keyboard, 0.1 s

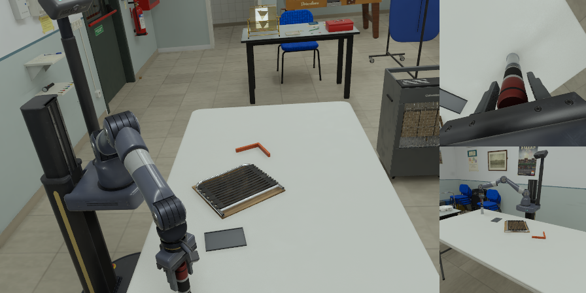R -186 814 762, -1 100 0, -56 -1 -83, 56. Base. Camera 986, -5 48 88, 100 10 0

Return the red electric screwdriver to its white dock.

> r15 z14
